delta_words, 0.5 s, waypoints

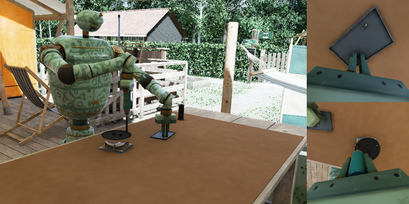R -124 299 1410, 0 100 0, -12 0 -99, 37. L 81 506 1544, 0 100 0, 97 0 23, 10. Base. Camera 522, 1 20 98, 100 -3 0

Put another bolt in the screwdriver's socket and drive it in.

R left 1 down 2 tipaway 0 close 10 L left 5 up 1 away 5 close 2
